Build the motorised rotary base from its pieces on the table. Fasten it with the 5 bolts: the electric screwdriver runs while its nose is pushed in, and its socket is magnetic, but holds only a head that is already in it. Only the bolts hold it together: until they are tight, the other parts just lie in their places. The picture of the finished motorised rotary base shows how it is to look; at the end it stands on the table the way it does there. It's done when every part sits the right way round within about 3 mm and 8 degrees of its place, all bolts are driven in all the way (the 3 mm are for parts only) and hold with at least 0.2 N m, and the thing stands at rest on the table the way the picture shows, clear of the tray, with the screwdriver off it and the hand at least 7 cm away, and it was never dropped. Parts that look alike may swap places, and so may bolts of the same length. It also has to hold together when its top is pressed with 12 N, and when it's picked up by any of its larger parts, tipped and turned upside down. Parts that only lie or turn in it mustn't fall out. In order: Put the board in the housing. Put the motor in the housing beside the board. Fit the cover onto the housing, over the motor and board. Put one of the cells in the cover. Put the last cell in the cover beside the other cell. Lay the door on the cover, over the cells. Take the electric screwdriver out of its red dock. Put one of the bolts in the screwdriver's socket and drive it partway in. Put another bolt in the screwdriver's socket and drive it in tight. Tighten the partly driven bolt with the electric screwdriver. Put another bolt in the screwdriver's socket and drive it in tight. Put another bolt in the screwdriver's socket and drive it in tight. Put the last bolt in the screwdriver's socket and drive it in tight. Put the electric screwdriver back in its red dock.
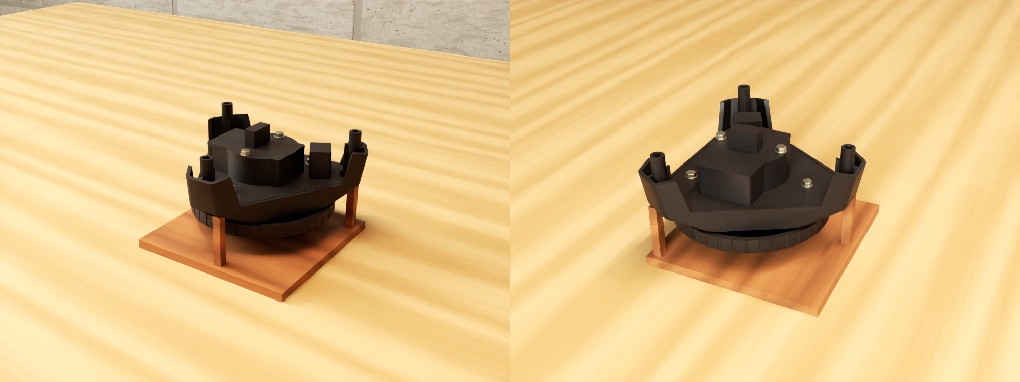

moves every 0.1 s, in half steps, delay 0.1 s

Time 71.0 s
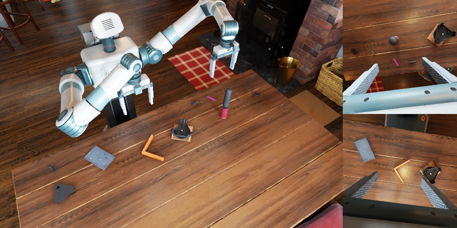C548 R455723457499600501587500549128e395693412 L566724524500600500413500451128e550666607

R497498500 L497498500
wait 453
R496496502 L496494502
R496488502 L496486502
R497478500e500480500 L496476502e501478496
R497464500 L497464500e502464497
R497452500 L497452500e502450497
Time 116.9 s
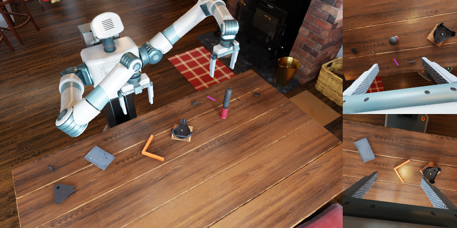C548 R455722457499600501587500549128e395692412 L566723524500600500413500451128e549665607

R496444502e501446498 L497442500e502440497
R497434500e503438500 L497432500e502432497
R497424500e503428500 L497422500e502422497
R497414500e503418500 L496414502e504414498
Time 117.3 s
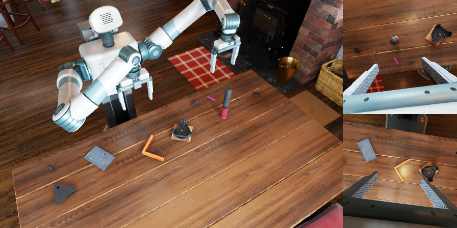C548 R455714457499600501587500549128e394683412 L566715524500600500413500451128e549656607

R496408502e502410497 L496406502e507406497
R496402502e504406495 L496402502e508398499
R496400502e505402494 L496398502e513392499
R497400500e507400490 L497398500e517388500
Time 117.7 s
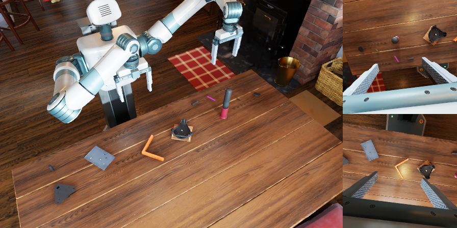C548 R455699457499600501587500549128e394669413 L566699524500600500413500451128e548643607

R497400500e507398487 L497398500e523384502
R497402500e509400484 L497402500e528382505
R496406502e510400480 L497404500e534382507
R496412502e511406478 L496410502e539384508
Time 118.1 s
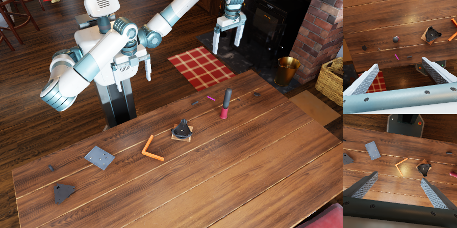C548 R455682457499600501587500549128e393654415 L566683524500600500413500451128e545629606

R496420502e512412474 L496418502e542388510
R497428500e513418472 L496428502e545392513
R497438500e512428469 L496438502e548400512
R497448500e513438468 L497448500e549410513
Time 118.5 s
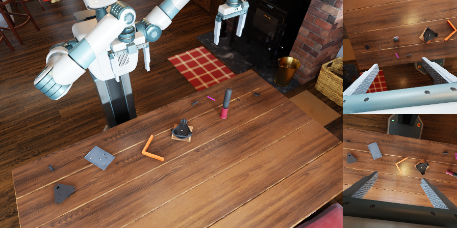C548 R455669457499600501587500549128e393641416 L566670524500600500413500451128e544617605

R496460502e513450468 L497460500e549422513
R496472502e514464471 L497472500e548436512
Re513476472 L496484502e545452513
Re510486475 Le540464509
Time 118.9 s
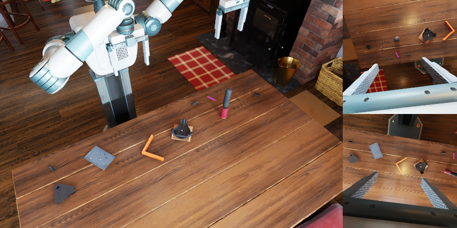C548 R455662457499600501587500549128e393634415 L566663524500600500413500451128e545609606

Re510494480 Le534474507
Le526482504
hold
hold
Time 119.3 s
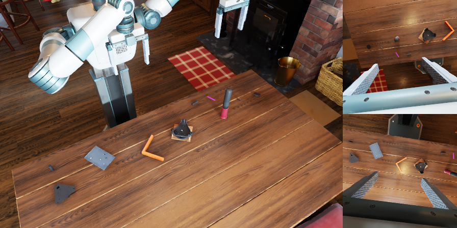C548 R455661457499600501587500549128e394632412 L566662524500600500413500451128e549605607

hold
hold
hold
B498504500
B493515500
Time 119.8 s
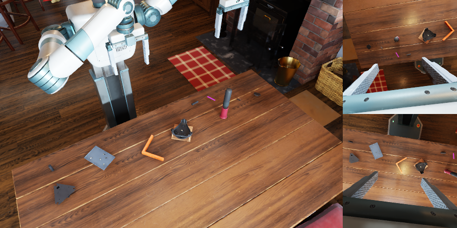C548 R455662457499600501587500549128e394631412 L566662524500600500413500451128e550604607

B486528500
B480540499
B476547500
B475549500
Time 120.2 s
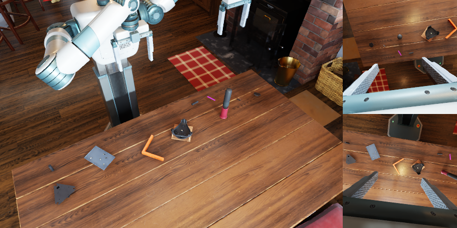C548 R461662466500600502587500549128e401631422 L571662533500600501413501451128e557605618

B477547500
B481540500
B486528500
B493514499
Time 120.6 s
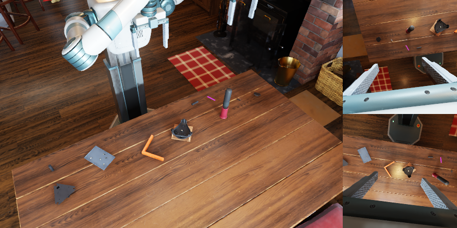C548 R476661487499600500587501549128e414631441 L586663555500600499413499451128e569604636

hold
hold
hold
hold
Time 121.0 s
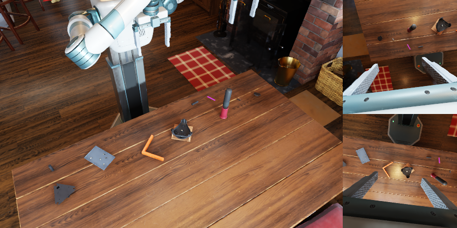C548 R476662488499600501587500549128e415632444 L587662555500600500413500451128e571604639

hold
hold
hold
hold
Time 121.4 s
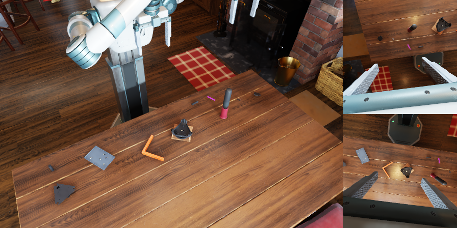C548 R477661490499600501587501549128e416631444 L588663557500600500413500451128e572605640

hold
hold
hold
hold
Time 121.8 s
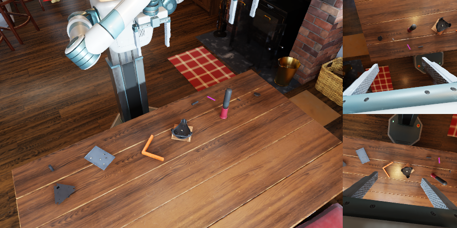C548 R476661489499600501587500549128e416631444 L587662556500600500413500451128e572604639

hold
hold
hold
hold
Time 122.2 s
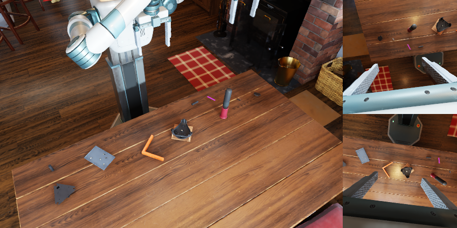C548 R477661489499600501587500549128e416631444 L588662556500600500413500451128e572604640

hold
hold
hold
hold
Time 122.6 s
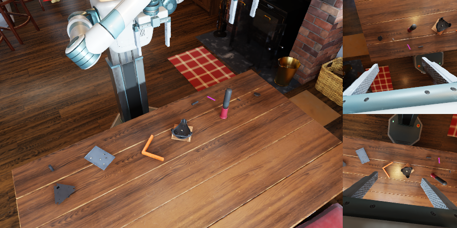C548 R477661489499600501587500549128e416631444 L587662556500600500413500451128e572604639

hold
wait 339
L498498503
L498500506
L499502509
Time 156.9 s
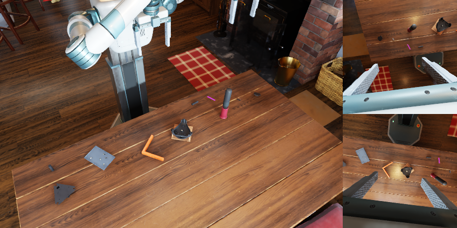C548 R477661489499600501587500549128e416631444 L588662556500600500413500451128e572604639

L501504513e500504507
L502506514497498500500
L504508518e500508514
L505510521
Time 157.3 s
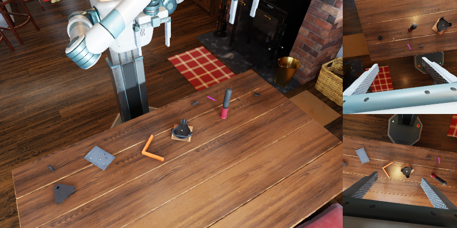C548 R477661489499600501587500549128e416631444 L588663558500600500413500451128e572606641

L505514523498498503500e499512519
L504516525
L505520528496498502500e497520525
L506522529496500502500
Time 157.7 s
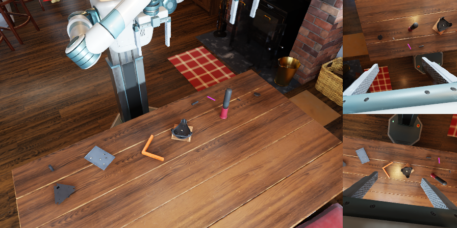C548 R477661489499600501587500549128e416631444 L590666561498600498414498450128e572608645

L505526531495500504500e499526529
L503528530497500505500
L502532528497500505500e500530527
L500536527497502505500
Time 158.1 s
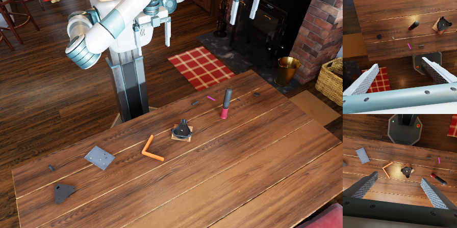C548 R477661489499600501587500549128e416631444 L591670566496600495414494450128e571613651

L499540526494502505500e502540528
L496544522494504505500
L493546520494504505500
L491550516494506508500
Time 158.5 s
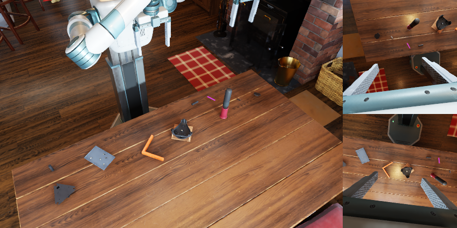C548 R477661489499600501587500549128e416631444 L592676570493599492414490451128e571620656

L489552512494508508500e510556517
L485554507494510508500e512562514
L483554500493510507500e515566510
L479556495493512507500e515566506
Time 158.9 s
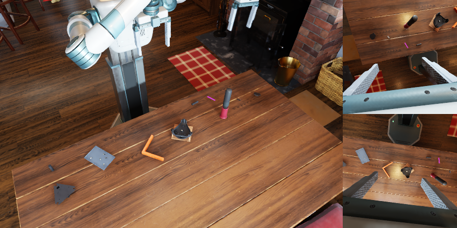C548 R477661489499600501587500549128e416631444 L591685572488599489412484455128e572628660

L475554490493514507500e516566502
L472556485493516507500e519566494
L468554479493518507500e521566491
L465552473493520507500e523564485
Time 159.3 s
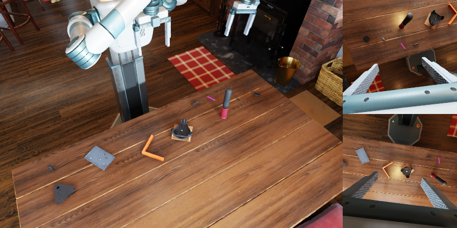C548 R477661489499600501587500549128e416632444 L587695570483598485410479462128e574638661

L463550466492522504500e525560479
L460548464492522504500e524558473
L458544460492524504500
L456542459493526503500e526548464
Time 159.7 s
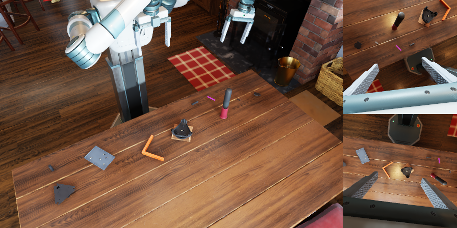C548 R477661489499600501587500549128e416631444 L582703565478596483407474474128e577647659

L455536456493526503500
L454532455494528501500
L454530455493528500500
L455526456494528498500
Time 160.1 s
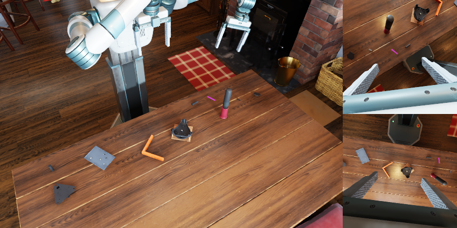C548 R477661489499600501587500549128e416632444 L576710558474595484405472488128e581654653

L455522456495530497500e525520449
L456518459496530495500
L458516460496530495500e523504448
Re502506501 L460516464497528493500e520500448
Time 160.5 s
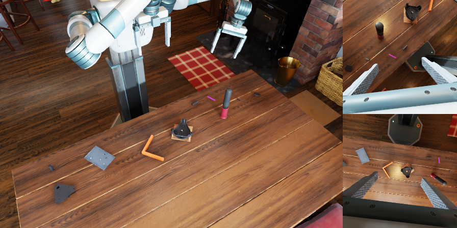C548 R477661489499600501587500549128e416631444 L570714552473595485404473503128e585658645

L463510466496528492500
L465506467497530490500e518486447
Re502504504 L465496467497532488500e519472442
L467498471499532487500
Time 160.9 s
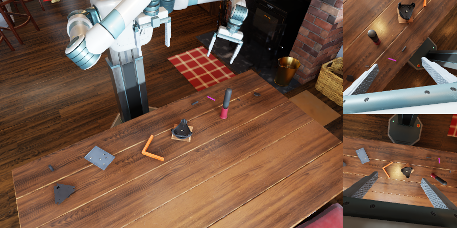C548 R477661489499600501587500549128e416631444 L564717546474596488405477519128e588659638

L474498479499528487500e515470449
Re502504504 L477492481500526486500e512462452
L481496486501524488500e509462460
L484496491502522487500e506464460
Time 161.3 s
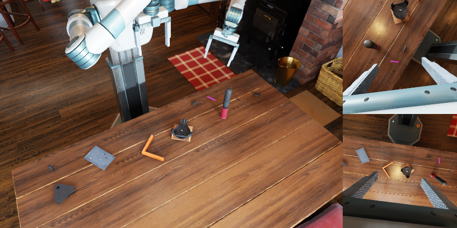C548 R477661489499600501587500549128e416631444 L559718541479597491408483535128e590654630

L489490492502522487500e506460465
L491492496502518487500e503460468
L494494498502518487500e503460472
L497494500504516488500
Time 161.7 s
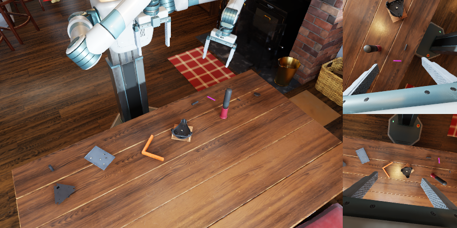C548 R477661489499600501587500549128e416632444 L558717539485599494412489546128e591648625

L499494502503516490500e500464476
L499494502503514490500
L500494503503512490500e498464482
L502494504503510490500
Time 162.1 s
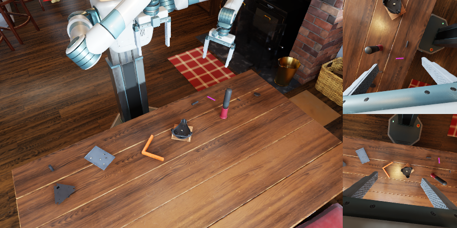C548 R477661489499600501587500549128e416631444 L558717539491600497416494554128e591643621

L502492504501510491500e495468487
L502492504501508491500
L502492504503508492500e495472489
L502492504502506494500
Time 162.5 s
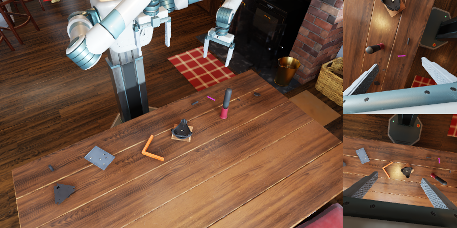C548 R477661489499600501587500549128e416632444 L558716540496600498419497558128e591638620

L502494504502504494500e497478490
L502494504501504496500
hold
L498496503501502498500
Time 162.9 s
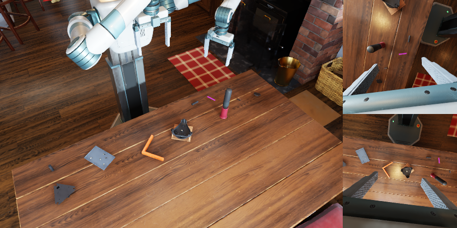C548 R477661489499600501587500549128e416632444 L559715540499600499420499561128e590635619

L498498503
hold
hold
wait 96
L497502500500500500460
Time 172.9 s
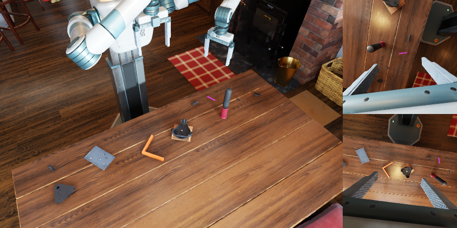C548 R477661489499600501587500549128e416632444 L560715541499600500421500561128e590635619

L498510503500500500460
L498532506500500500460e507524497
L497562510500500500474e510548500
L500588514e512570501
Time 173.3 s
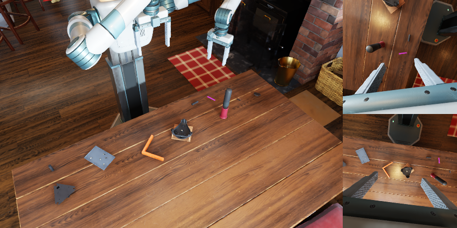C548 R477661489499600501587500549128e416632444 L560717541499600500421499561086e590636619

L500606517
L502612518498500499500
L502614518e507562500
L502616518
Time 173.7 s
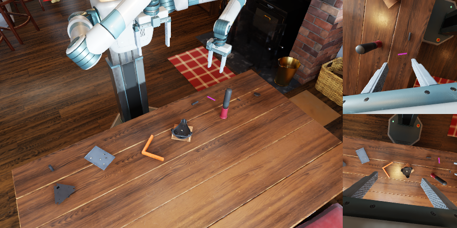C548 R477661489499600501587500549128e416632444 L560733543499600500421499561069e592646619

L502618518
L502626521
L503624520e503560490
L503624520
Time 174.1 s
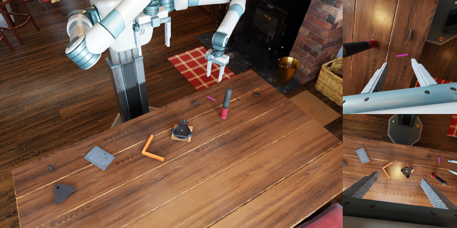C548 R477661489499600501587500549128e416631444 L561755546500600500421499561069e593655618

L500622520
L502618518
L502618518
L502618518e497560476
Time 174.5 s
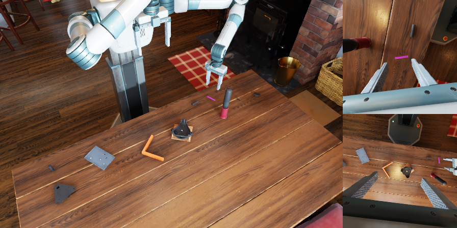C548 R477661489499600501587500549128e416632444 L562775549500600500421500561069e593664616

L502616518
L500600517
L501576513498500499500
L500548507
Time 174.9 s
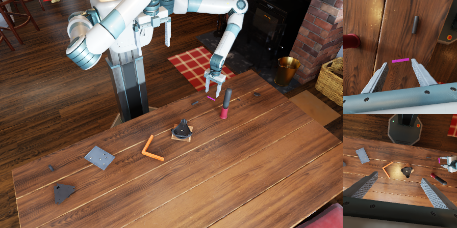C548 R477661489499600501587500549128e416632444 L563794552499600500421499561069e593673612

hold
hold
hold
hold
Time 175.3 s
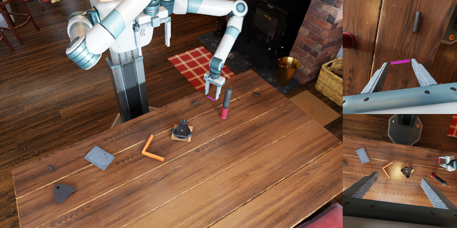C548 R477661489499600501587500549128e416632444 L563798552500600500421500561069e593676610

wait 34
L497500500
L497502500
L496504502
L496506502
L496510502
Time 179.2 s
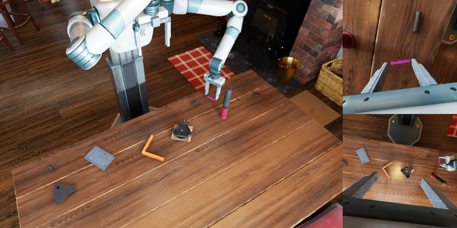C548 R477661489499600501587500549128e416632444 L563799552500600500421500561069e593676610

L496512502
L497512500
L499512502
L499512502
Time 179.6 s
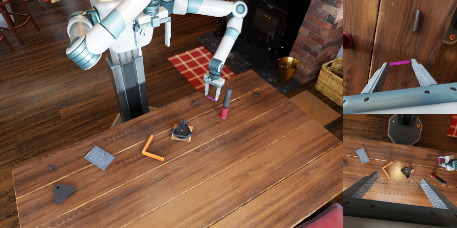C548 R477661489499600501587500549128e416632444 L563801553500600500421500561069e592677609

L499512502
L497512500
L497510500
L497508500
